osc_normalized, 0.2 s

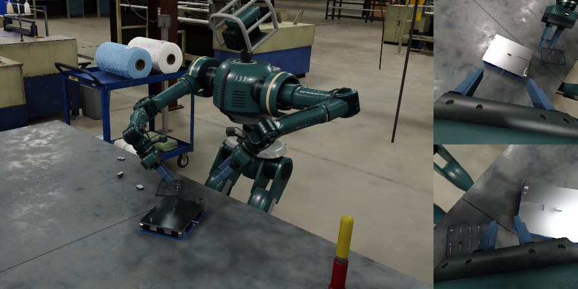R 468 31 101, -39 51 -77, 70 71 12, 36. L 475 299 209, 39 -54 -74, -81 -58 0, 90. Base. Camera 1499 1239 816, -68 -64 -34, -69 72 3

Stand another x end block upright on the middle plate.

[0.045, -0.280, -0.050, -0.101, -0.101, 0.201, 0.25, 0.000, 0.000, 0.000, 0.000, 0.000, 0.000, -0.64, 0.000, 0.000, 0.000]
